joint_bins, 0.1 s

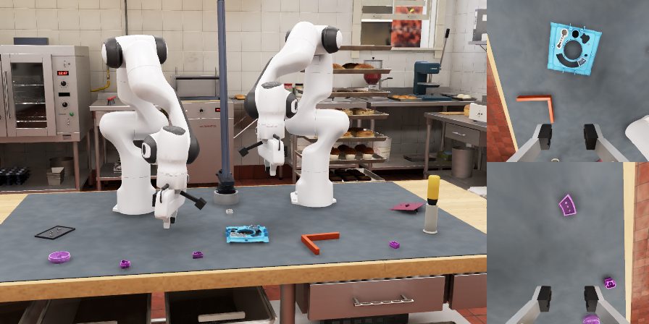R joints 1 18 12 133 -15 30 -46, 563 -240 109, 1 -7 -100, 95 -31 3, 38. L joints 23 -7 13 143 2 44 -53, 434 95 229, 0 0 -100, -100 -6 0, 37. Camera 2123 -259 612, -97 15 -20, 15 99 0

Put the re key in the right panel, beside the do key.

122 132 126 123 125 128 111 122 131 129 130 131 128 124 118 118
